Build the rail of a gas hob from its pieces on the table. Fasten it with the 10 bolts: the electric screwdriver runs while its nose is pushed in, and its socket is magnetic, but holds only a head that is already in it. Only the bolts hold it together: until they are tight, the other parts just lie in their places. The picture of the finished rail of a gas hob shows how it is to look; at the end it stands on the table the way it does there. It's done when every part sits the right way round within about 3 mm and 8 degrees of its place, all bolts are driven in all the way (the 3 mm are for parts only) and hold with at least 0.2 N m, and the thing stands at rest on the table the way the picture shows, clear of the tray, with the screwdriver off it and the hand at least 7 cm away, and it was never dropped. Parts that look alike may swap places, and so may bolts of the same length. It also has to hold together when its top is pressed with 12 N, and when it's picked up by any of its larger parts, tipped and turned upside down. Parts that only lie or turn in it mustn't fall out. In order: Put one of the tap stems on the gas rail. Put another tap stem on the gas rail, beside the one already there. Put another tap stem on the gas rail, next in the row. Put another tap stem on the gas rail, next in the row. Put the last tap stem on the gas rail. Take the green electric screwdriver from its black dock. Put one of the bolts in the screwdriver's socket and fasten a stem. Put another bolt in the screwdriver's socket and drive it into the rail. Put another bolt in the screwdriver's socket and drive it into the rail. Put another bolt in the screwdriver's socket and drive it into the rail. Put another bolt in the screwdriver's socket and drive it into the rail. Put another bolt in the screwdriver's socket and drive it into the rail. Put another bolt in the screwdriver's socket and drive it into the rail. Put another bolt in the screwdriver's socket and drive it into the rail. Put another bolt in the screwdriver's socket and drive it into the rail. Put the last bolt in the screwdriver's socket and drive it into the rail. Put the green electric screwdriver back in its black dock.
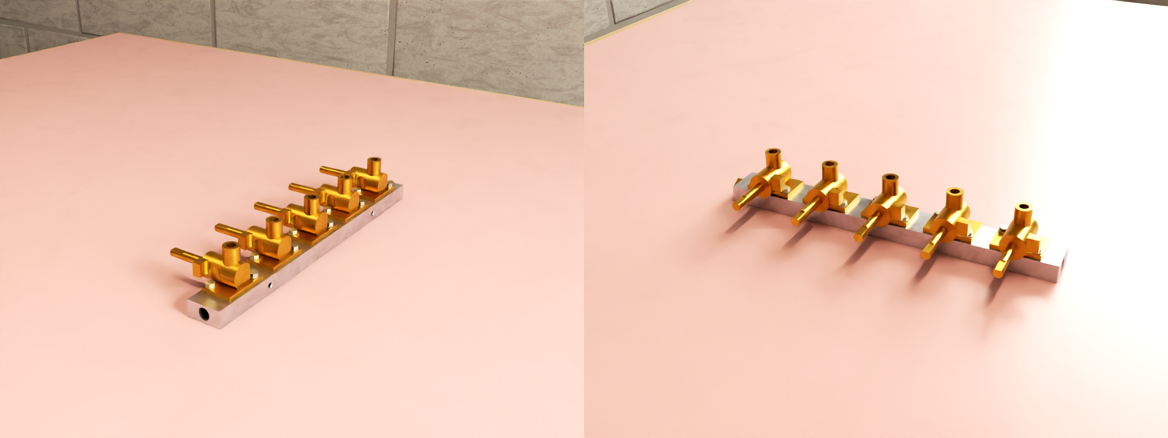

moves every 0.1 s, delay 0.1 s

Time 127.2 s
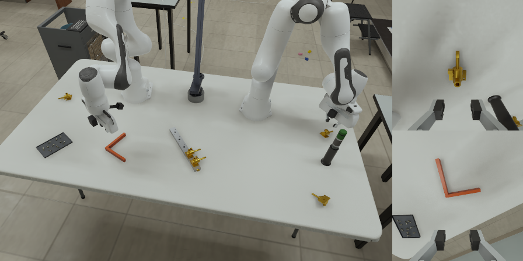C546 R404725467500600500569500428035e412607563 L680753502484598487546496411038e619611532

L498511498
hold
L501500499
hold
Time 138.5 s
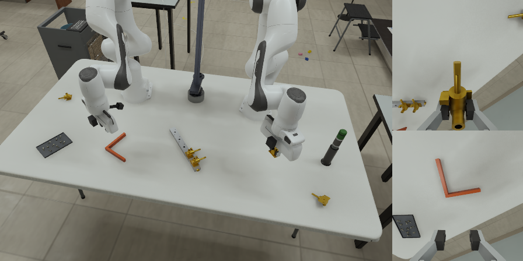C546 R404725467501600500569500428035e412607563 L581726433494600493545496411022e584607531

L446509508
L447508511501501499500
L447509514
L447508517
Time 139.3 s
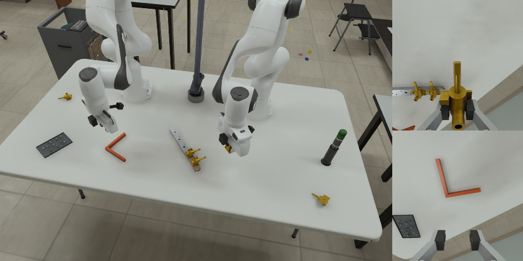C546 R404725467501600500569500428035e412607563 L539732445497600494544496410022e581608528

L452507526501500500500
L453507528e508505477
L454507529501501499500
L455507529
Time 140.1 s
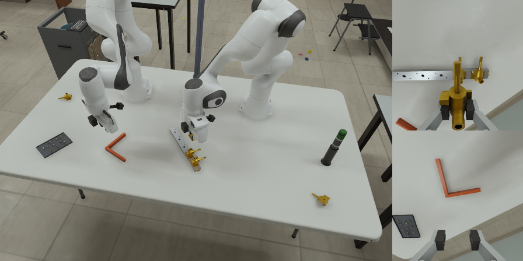C546 R404725467501600500569500428035e412607563 L500740469500600496544497410022e581613511

L476541517
L487544511
L495537504500500501500
R501500500 L499526501
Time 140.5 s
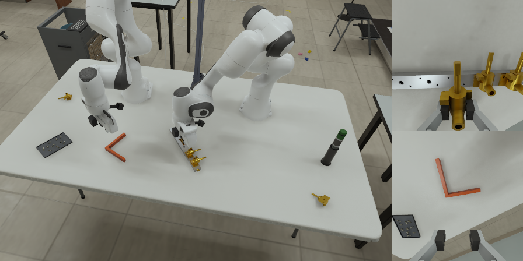C546 R404725467501600500569500428035e412607563 L491757476501600497543497410022e571624497

L501514500
R500500500 L501505499
hold
hold
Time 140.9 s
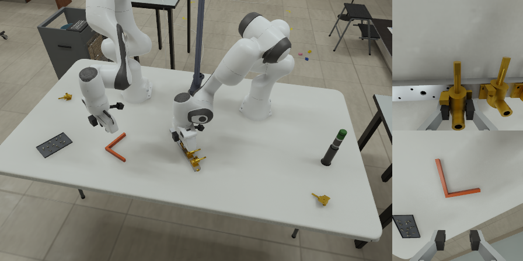C546 R404725467501600500569500428035e412607563 L491762475500600497543497410022e568628493

L500499500
hold
hold
hold
hold
L500500500
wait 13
L501500500
L501502500
L501503500
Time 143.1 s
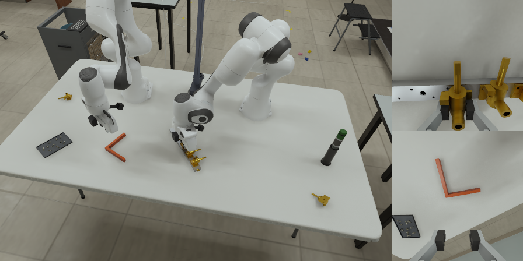C546 R404725467501600500569500428035e412607563 L491762475500600497543497410022e568628493

L500503500
L500502500
L500502500
L500502500
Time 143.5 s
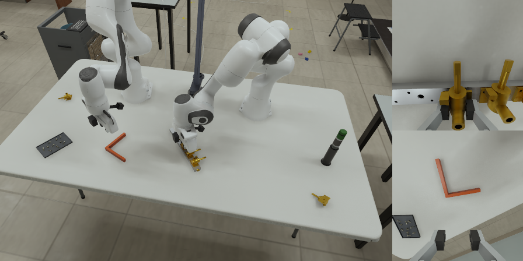C546 R404725467501600500569500428035e412607563 L491764475500600497543497410022e568629492

L500503500
hold
L500501500
hold
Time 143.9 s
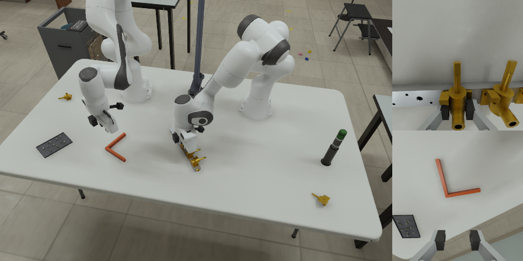C546 R404725467501600500569500428035e412607563 L491765475500600497543497410022e567630492

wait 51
L500501500500500500514
L500501500500500500513
hold
hold
L500500500
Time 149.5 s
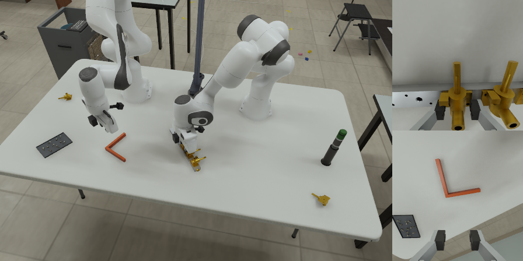C546 R404725467501600500569500428035e412607563 L491765475500600497543497410035e567630492

hold
L500498500
L500492500
L501484499
L505475497500498500500
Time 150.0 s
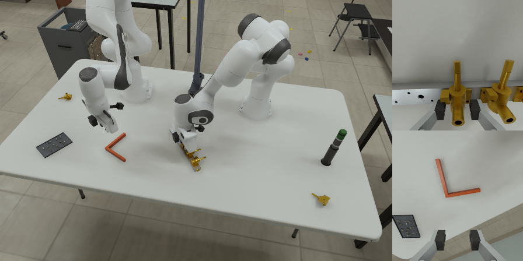C546 R404725467501600500569500428035e412607563 L491763475500600497543497410035e567629493

L513471494500495500500e519480516
L527476487500491500500
L541485481500487499492
L549492478499484499500
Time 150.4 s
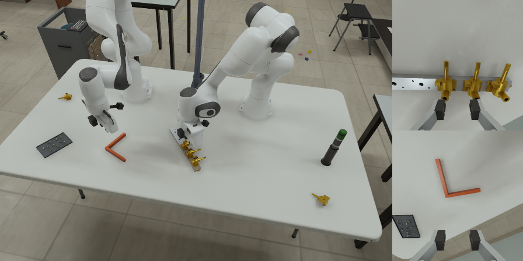C546 R404725467501600500569500428035e412607563 L499752471500600496552496415035e575621499

L551497477499483500500
L551499476499483500500
L551500476499483500500
L551500477499484500500
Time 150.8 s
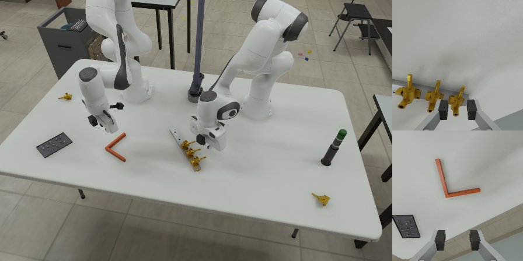C546 R404725467501600500569500428035e412607563 L521751462501600495571495430027e582615507

L551500478499484500500
L550499477498483499500
L550498477498483499500
L550498477499484500500
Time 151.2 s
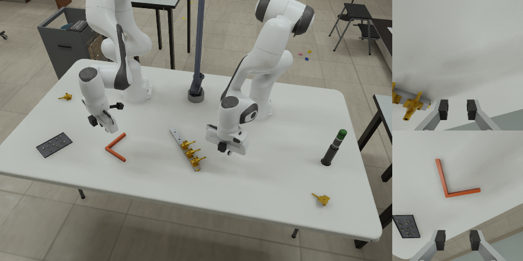C546 R404725467501600500569500428035e412607563 L542751452503600493586494450027e587613511

L551498477499483500500
L551499477498483500500
L550498477498483500500e516501498
L550498478498484500500
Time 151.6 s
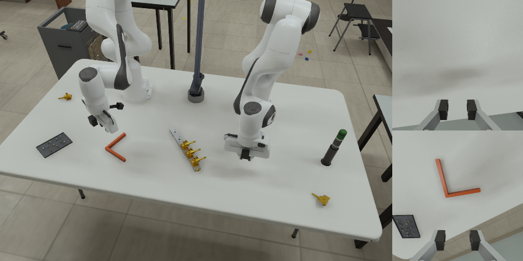C546 R404725467501600500569500428035e412607563 L564750442504600492596494473027e592612511

L550498478498484500500
L550499477498483501500
L550499476498483501500
L550499477498483500500
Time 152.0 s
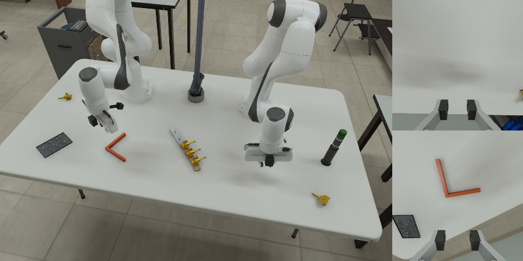C546 R404725467501600500569500428035e412607563 L585750432504599491600495498027e599613510

L550499477498484500500
L550499477498484501500
L550499477498483501500
L550498477497483500500e519509492
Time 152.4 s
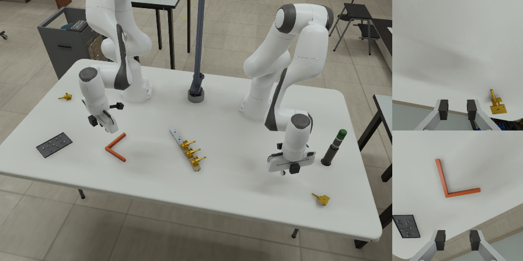C546 R404725467501600500569500428035e412607563 L606749422506599490598497522027e606616506

L550500477497484500500
L549503477497484501500
L544507478498485501500
L534515483498489501500
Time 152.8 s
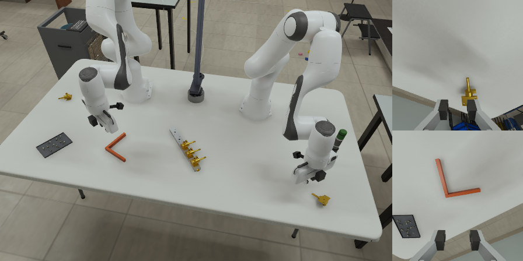C546 R404725467501600500569500428035e412607563 L630750411507599488588499548027e616622500

L522520489499494500500
L510520494499497500500
L502514496
L499508499
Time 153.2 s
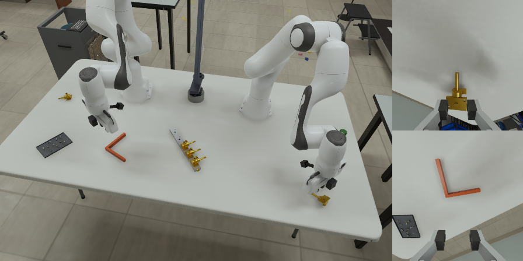C546 R404725467501600500569500428035e412607563 L636757408507599487585501553027e619627496

hold
hold
hold
hold
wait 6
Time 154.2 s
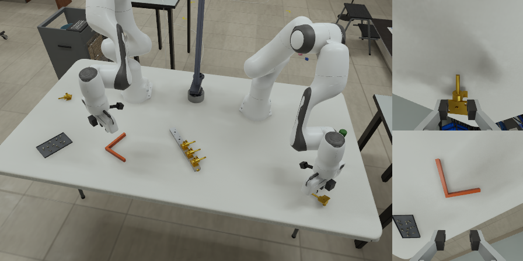C546 R404725467501600500569500428035e412607563 L636759408508599487585501553027e619629494

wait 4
L500504499
L501509498
L502518498
L503524497
L501522498
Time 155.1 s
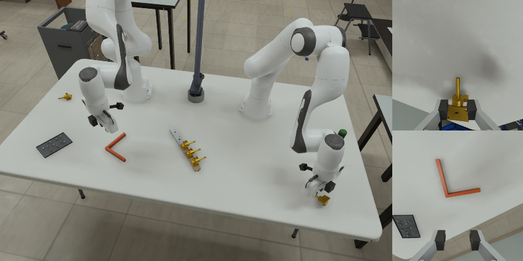C546 R404725467501600500569500428035e412607563 L636762407508599487585501553027e620631492

L501514498
L501506498
hold
L500501500
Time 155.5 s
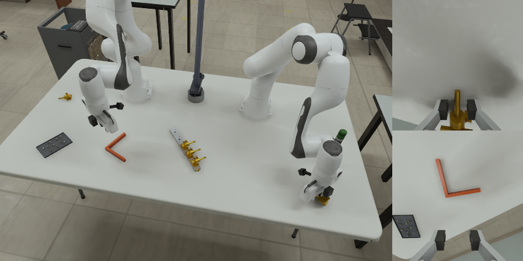C546 R404725467501600500569500428035e412607563 L637769406507599487585501553027e621636488

hold
hold
L500500500500500500474
hold
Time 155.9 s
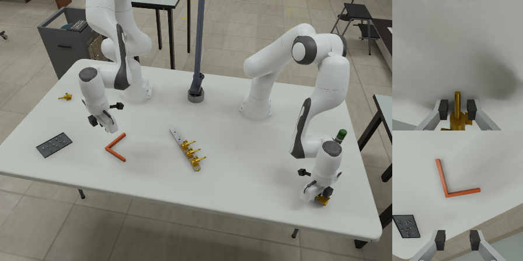C546 R404725467501600500569500428035e412607563 L637770406507599487585501553027e621636488

hold
hold
hold
hold
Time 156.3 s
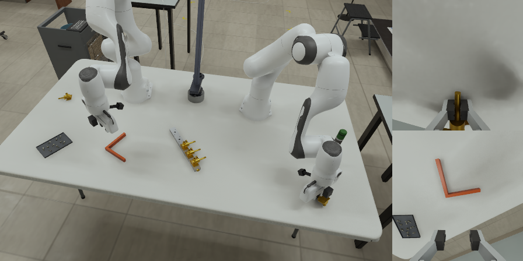C546 R404725467501600500569500428035e412607563 L637770406507599487585501553008e621636488

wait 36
L500496500
L500490501
L498478501
L495468502500499502500
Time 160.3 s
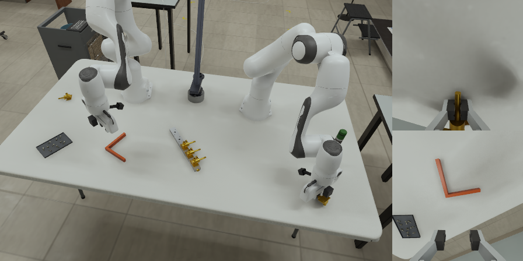C546 R404725467501600500569500428035e412607563 L637768407507599487585501553008e621635489

L483463505499494507500
L470465510499488513500
L458471513500483518500
L453478515502481521500e503485524
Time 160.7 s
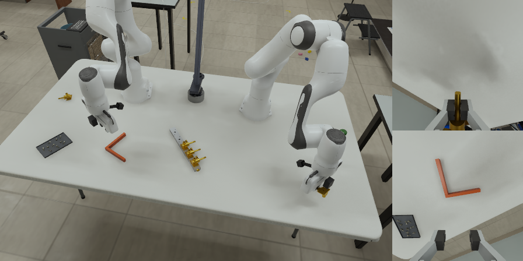C546 R404725467501600500569500428035e412607563 L629754409499599486579510560008e619625498

L450483516503480523500
R500500500500500500504 L448485516504480524500
R504500500500498498500 L448486515506480525500
R509500499499496496500 L448486515508481525500
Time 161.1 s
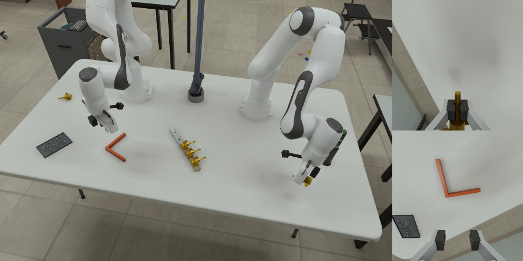C546 R404725467501600500569500428035e412607563 L609746415472595485552528581008e620620507

R519499498498491492500 L449485515509482525500e509498512
R530499497497486486500 L448485515510482525500
R541499495496482482500 L449485515512483525500
R547499494494480479500 L448484515513485525500
